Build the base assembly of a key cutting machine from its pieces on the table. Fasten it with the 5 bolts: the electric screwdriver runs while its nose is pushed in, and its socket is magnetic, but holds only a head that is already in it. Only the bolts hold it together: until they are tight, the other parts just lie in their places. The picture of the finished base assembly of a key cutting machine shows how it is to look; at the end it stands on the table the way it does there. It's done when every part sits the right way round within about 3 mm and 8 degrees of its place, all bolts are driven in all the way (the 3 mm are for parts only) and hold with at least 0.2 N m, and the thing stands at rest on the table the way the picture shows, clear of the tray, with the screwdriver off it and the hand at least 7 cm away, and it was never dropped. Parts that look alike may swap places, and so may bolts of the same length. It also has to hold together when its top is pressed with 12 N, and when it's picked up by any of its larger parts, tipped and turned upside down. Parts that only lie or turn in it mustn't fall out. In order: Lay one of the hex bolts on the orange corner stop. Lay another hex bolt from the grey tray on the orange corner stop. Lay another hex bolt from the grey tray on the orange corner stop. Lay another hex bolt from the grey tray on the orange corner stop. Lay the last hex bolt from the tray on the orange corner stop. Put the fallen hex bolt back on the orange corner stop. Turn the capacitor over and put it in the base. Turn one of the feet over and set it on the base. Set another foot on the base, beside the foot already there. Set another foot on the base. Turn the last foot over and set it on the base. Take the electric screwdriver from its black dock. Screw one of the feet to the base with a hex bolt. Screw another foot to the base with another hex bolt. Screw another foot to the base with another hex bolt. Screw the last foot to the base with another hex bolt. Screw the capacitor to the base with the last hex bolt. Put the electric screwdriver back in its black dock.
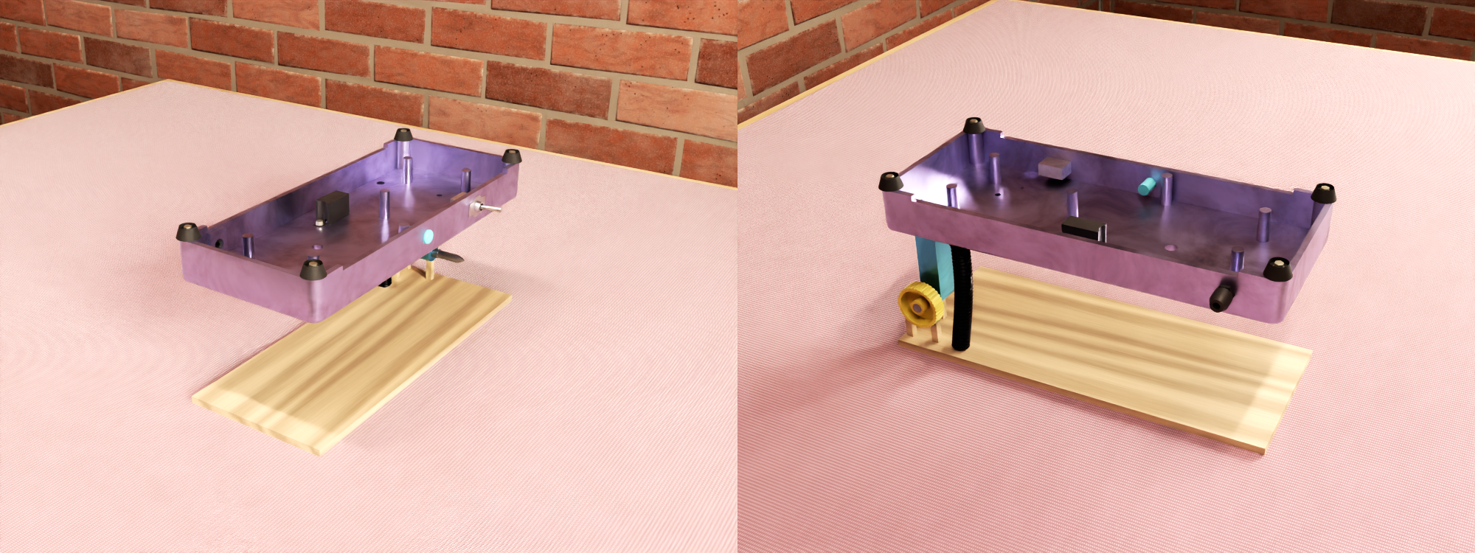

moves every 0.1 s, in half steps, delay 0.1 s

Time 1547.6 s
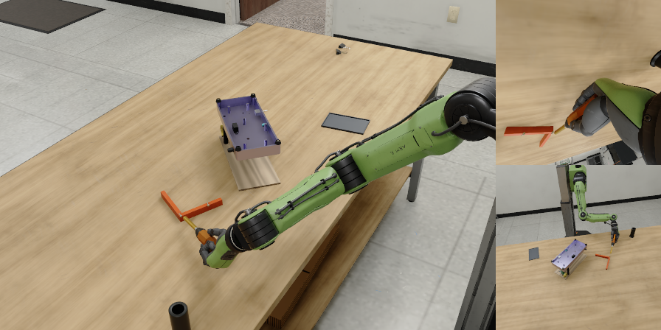C535 R468718479448524582473587458020t515530624i523563625m506567625r490543556e553681493

R491508514
R494504511
R497500507499500502500
hold
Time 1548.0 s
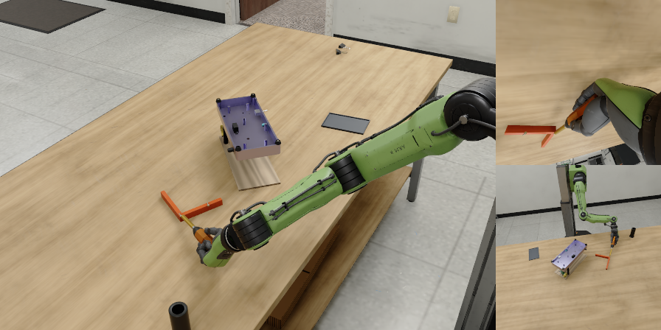C535 R466720483449523583474588460020t515530624i523563625m506567625r490543556e552681493

R500498500500500500500
hold
hold
hold
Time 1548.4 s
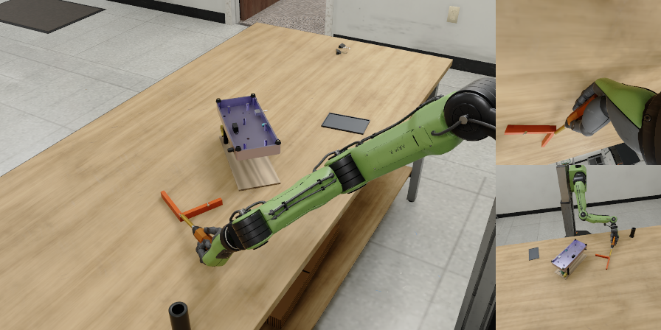C535 R465720483449522583474588460020t515530624i523563625m506567625r490543556e552680493

hold
hold
hold
Rt501528489
Ri498487495
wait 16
Rm499481492
hold
hold
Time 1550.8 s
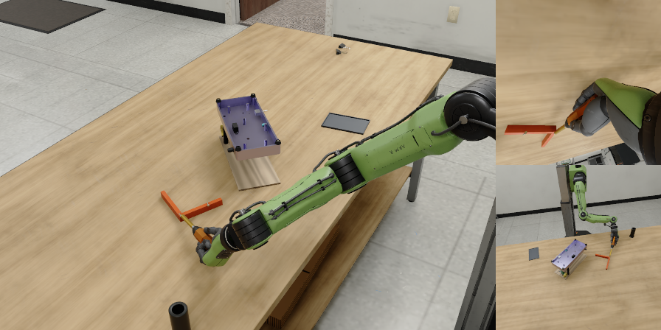C535 R466720483449522583474588460020t515530624i523563625m506567625r490543556e552680493

hold
R501502498499500502500
hold
hold
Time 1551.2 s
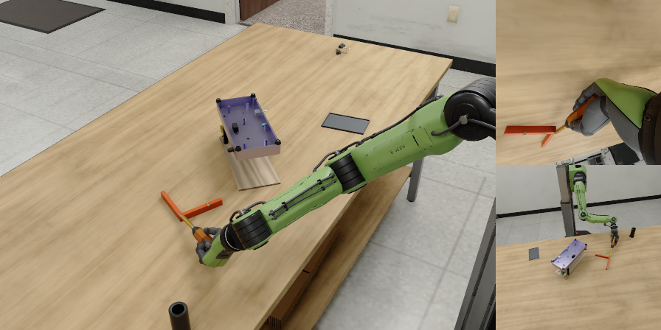C535 R465721483449523583473587459020t515530624i523563625m506567625r490543556e552681493

R500498500500500500500
Rt500528489
hold
hold
Rm500481491
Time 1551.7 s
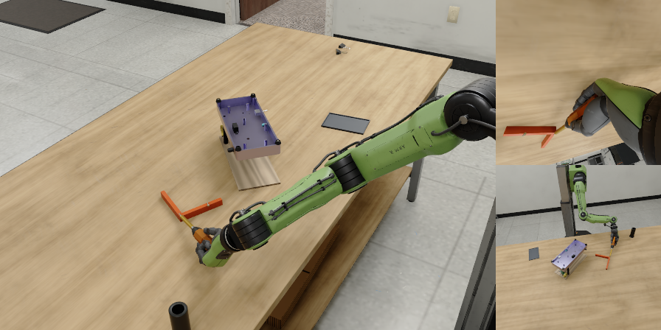C535 R465721483449523583473587459020t515530624i523563625m506567625r490543556e552681493

Ri499487496
Rt501528489
Ri498488496
Rt502528489m498481492
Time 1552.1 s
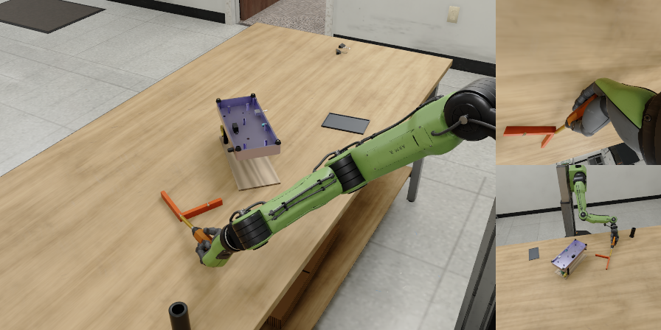C535 R465721483449523583473587459020t514530624i524563625m508567625r490543556e552681493

hold
hold
hold
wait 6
Rt503528489
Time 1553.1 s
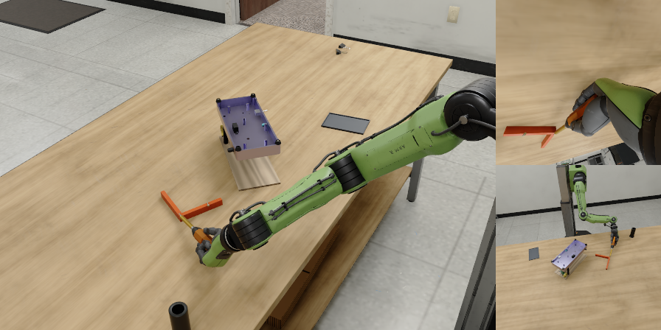C535 R465721483449523583473587459020t514530624i523563625m507567625r490543556e552681493

hold
hold
Rt502528489
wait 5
Rm499481491
hold
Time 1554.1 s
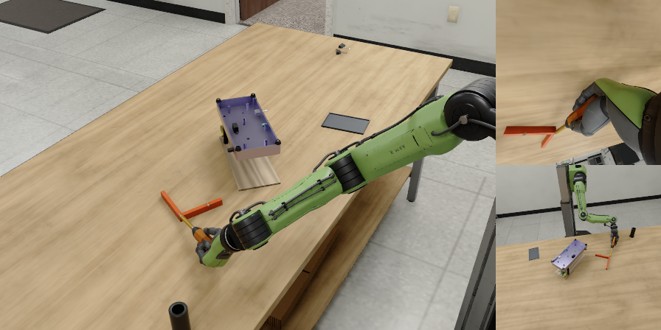C535 R465721483449523583473587459020t515530624i523563625m507567625r490543556e552681493

hold
R500498500499500502500
R499498502
hold
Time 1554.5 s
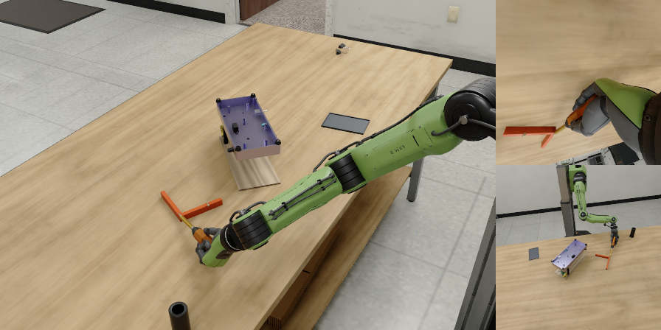C535 R465721483449523583473587459020t515530624i523563625m507567625r490543556e552681493

R499498502499502502500
R499500502
R499500502500500500500
hold
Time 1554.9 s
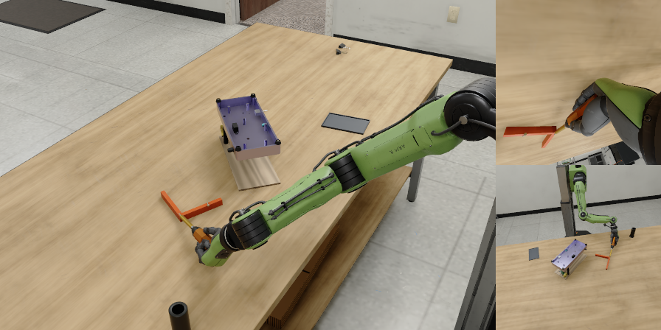C535 R465721484449523583472587459020t515530624i523563625m507567625r490543556e552680494

hold
R501500498
hold
R500500500
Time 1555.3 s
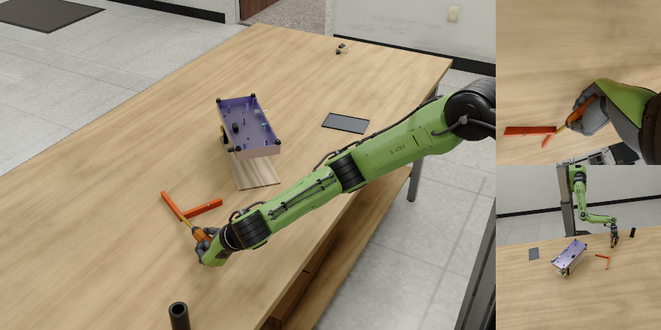C535 R465721484449523583472587459020t515530624i523563625m507567625r490543556e552680494

hold
hold
hold
hold
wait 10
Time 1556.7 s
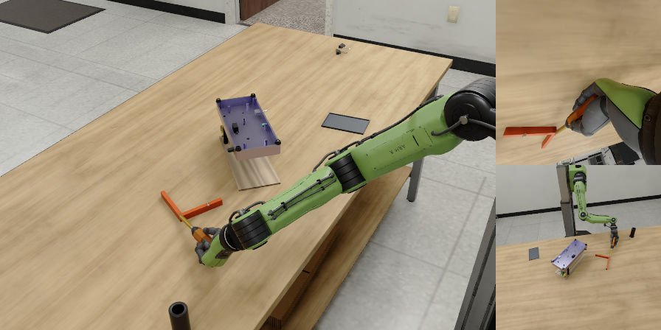C535 R465721484449523583472587459020t515530624i523563625m507567625r490543556e552680494

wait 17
R499500502
R499500504499502502500
hold
R499500504
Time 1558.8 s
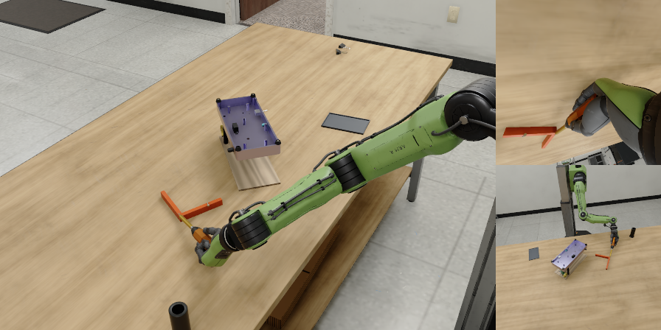C535 R465721484449523583472587459020t515530624i523563625m507567625r490543556e552680494

R499500502499500502500
R499500502
R499502504t503528489
R496502505
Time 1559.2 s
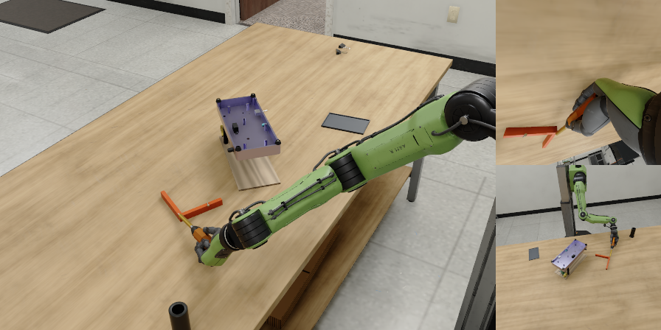C535 R465721484449523583471586458020t515530624i523563625m507567625r490543556e552680494

hold
R496502505
R495502507499500502500
hold
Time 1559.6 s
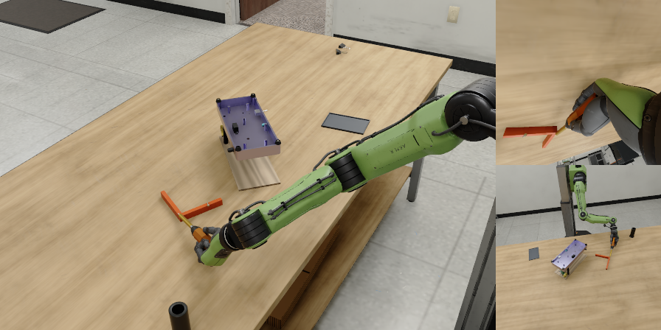C535 R464721485449523583471586458020t516530624i523563625m507567625r490543556e552680494

R496502505t502528489
hold
R499502502
R500500500501500498500
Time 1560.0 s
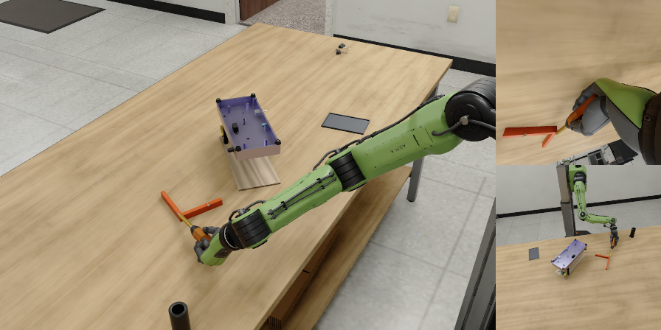C535 R464721485449523583470586458020t516530624i523563625m507567625r490543556e552680494

R500500500
hold
hold
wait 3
Rm498482492
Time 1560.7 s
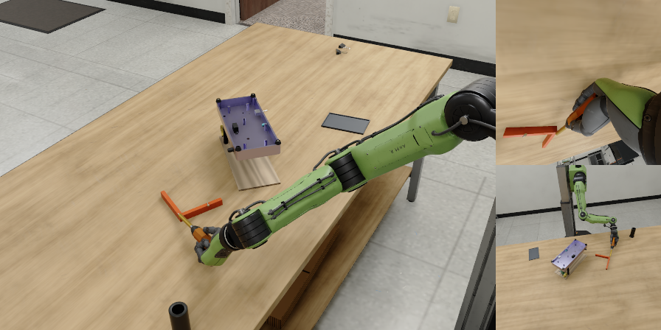C535 R465721485449523583470586458020t516530624i523563625m507567625r490543556e552680494

Rt501528489
hold
Ri499488496
Rm501482492
hold
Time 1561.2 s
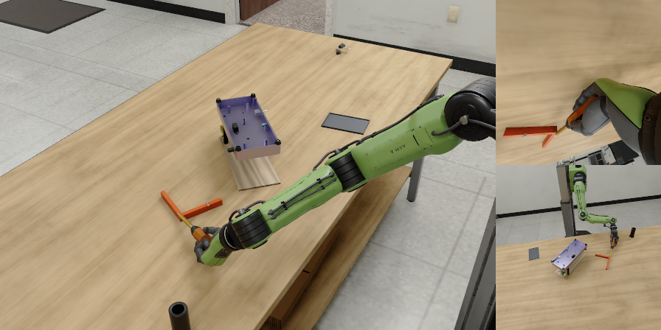C535 R465721485449523583470586458020t516530624i523563625m505567625r490543556e552680494

hold
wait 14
Rt500528488
hold
Rt500528489
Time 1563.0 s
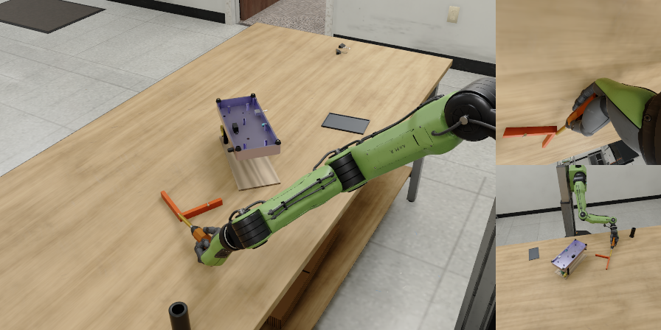C535 R464721485449523583470586458020t516530624i524563625m506567625r490543556e552680494

hold
R499500502497502503500
R500498500496504505500
R500498500495504507500
R500496500496502505500
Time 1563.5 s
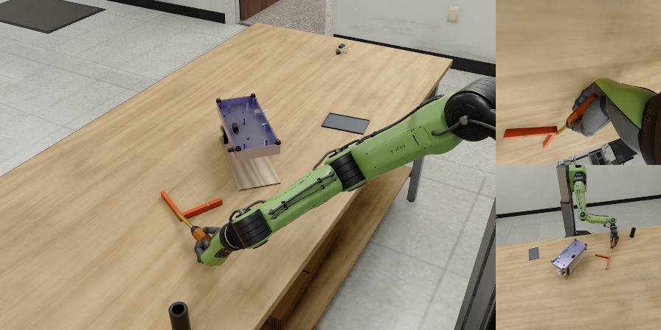C535 R465721485450523583468585457020t515530624i524563625m506567625r490543556e552680495

hold
R500494500499500504500
R503492499
R503490497499502504500t502528489
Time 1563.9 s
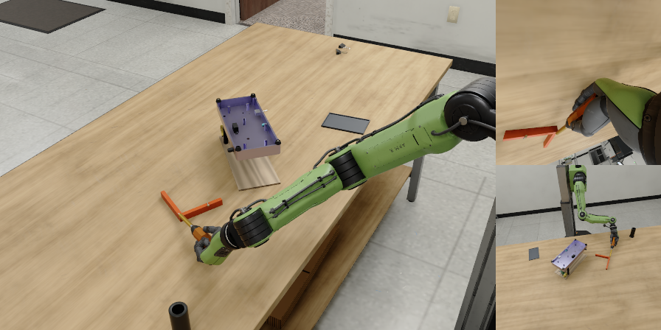C535 R465720485450524583465583456020t515530624i524563625m506567625r490543556e552679496

R504490495
R504490495499500502500
R504490495499500502500
R505490493500500500500
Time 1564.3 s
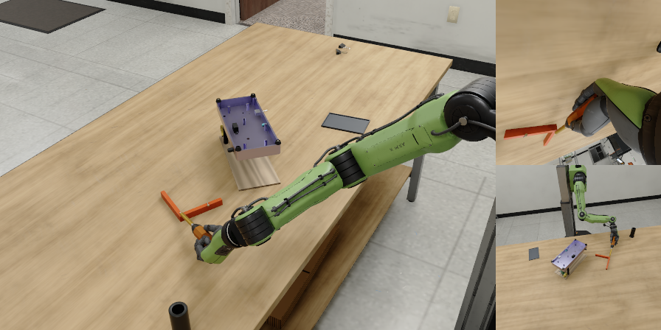C535 R465719484450524583464582455020t515530624i524563625m506567625r490543556e553679497

R506490489501500498500
R507492488501500496500
R509492488504498495500
R509492488504498495500
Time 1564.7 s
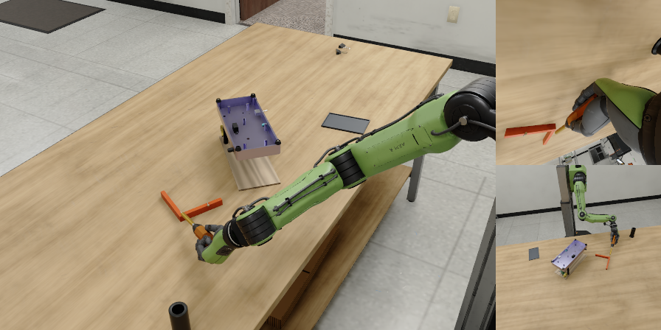C535 R466717482450524583465582455020t515530624i524563625m506567625r490543556e552679496

R509492486501500496500
R506494489501500498500
hold
hold
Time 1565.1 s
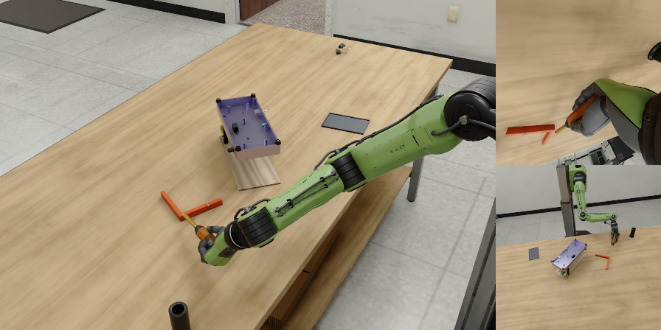C535 R468716479450524583468584456020t515530624i524563625m506567625r490543556e552680494

R502498501
hold
hold
hold
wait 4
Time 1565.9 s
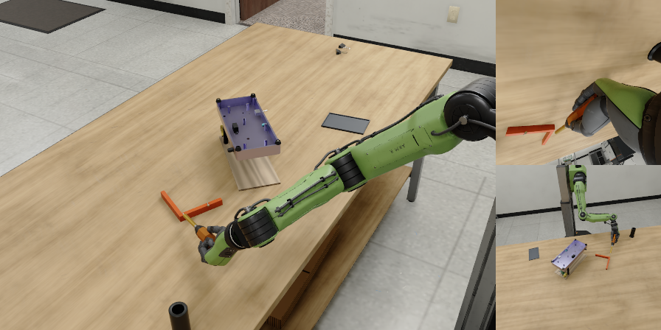C535 R468716480450524583468584456020t515530624i524563625m506567625r490543556e552680494

Rt502528489
hold
hold
hold
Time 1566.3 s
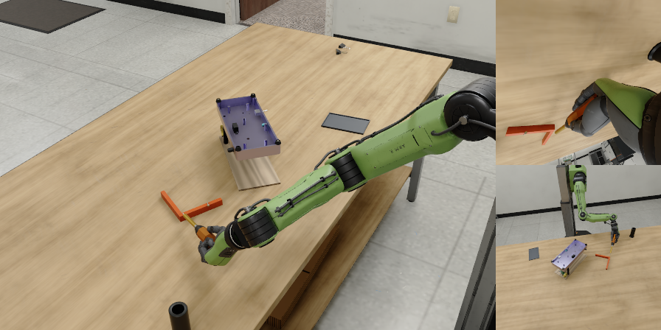C535 R468716480450524583468584456020t515530624i524563625m506567625r490543556e552680494

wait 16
Rt502528489
hold
hold
hold
hold
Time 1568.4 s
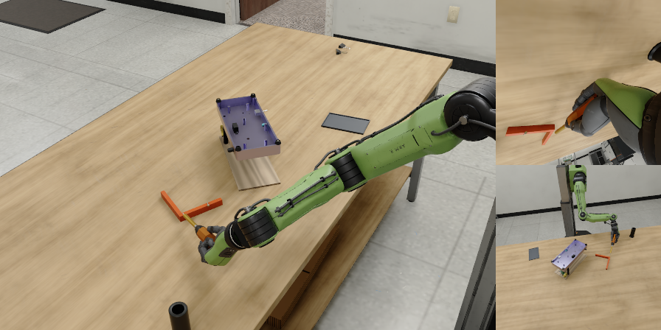C535 R468716480450524583468584456020t516530624i524563625m506567625r490543556e552680494

hold
hold
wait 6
Rm499482493
hold
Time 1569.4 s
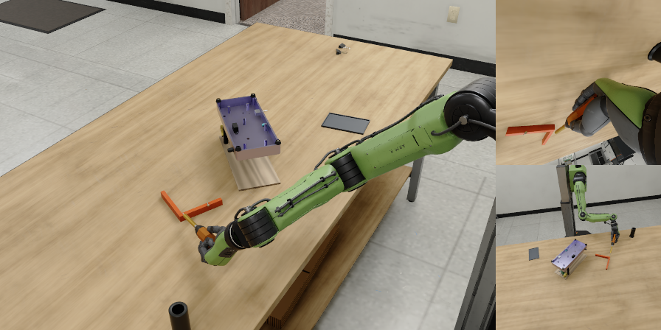C535 R468716480450524583468584456020t516530624i524563625m506567625r490543556e552680494

Ri497488496
Rm499482492
hold
hold
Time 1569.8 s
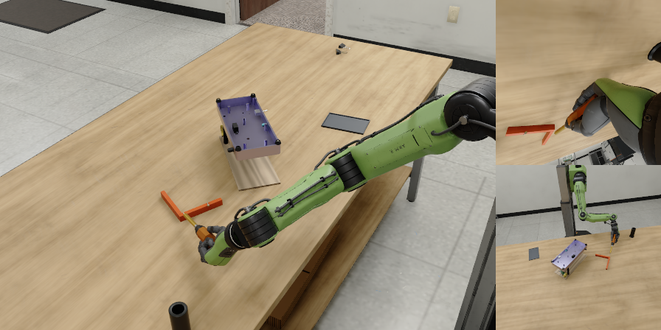C535 R468716480450524583468584456020t516530624i523563625m506567625r490543556e552680494

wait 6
Rt501528489
hold
hold
hold
hold
hold
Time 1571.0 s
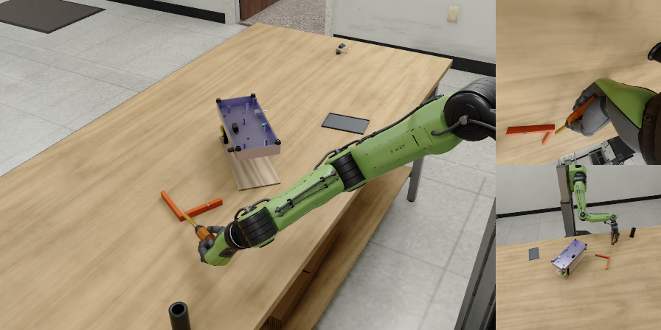C535 R468716480450524583468584456020t515530624i523563625m505567625r490543556e552680494

hold
hold
hold
Rt500528489
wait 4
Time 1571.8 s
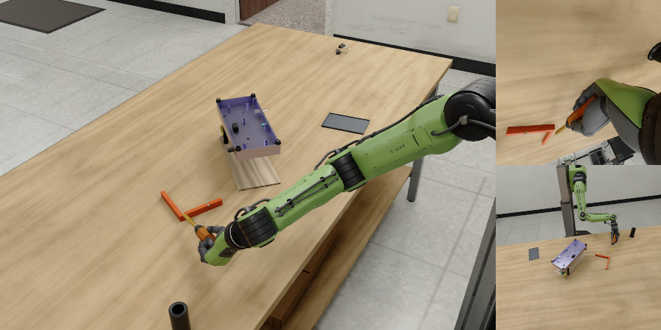C535 R468716480450524583468584456020t515530624i523563625m505567625r490543556e552680494

hold
hold
hold
hold
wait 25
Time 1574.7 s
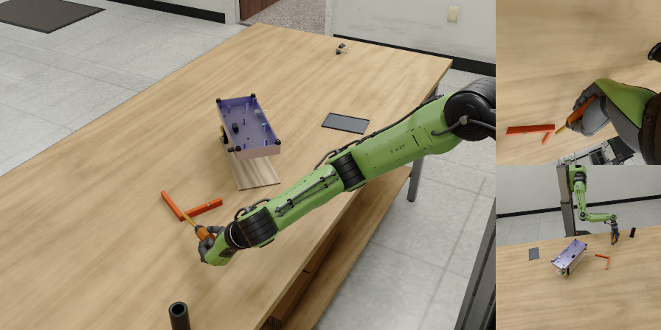C535 R468716480450524583468584456020t515530624i523563625m505567625r490543556e552680494

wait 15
Rt500527490
hold
hold
Rt501528489i499488496
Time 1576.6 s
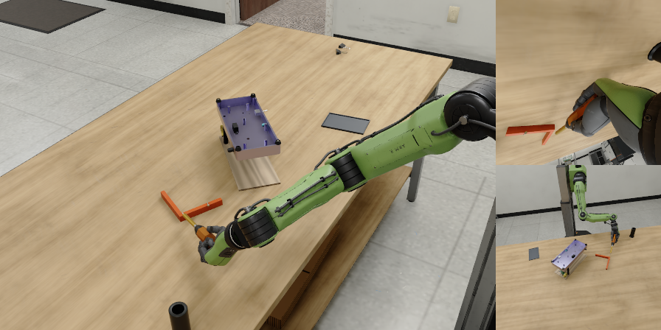C535 R468716480450524583468584456020t514530624i523563625m505567625r490543556e552680494

hold
hold
Rm500481492
hold
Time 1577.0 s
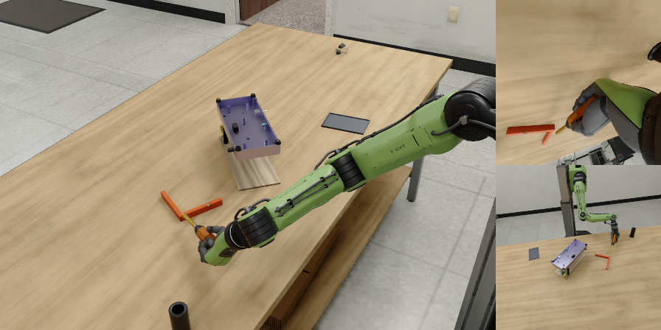C535 R468716480450524583468584456020t514530624i523563625m506567625r490543556e552680494

hold
hold
hold
Rt502528489
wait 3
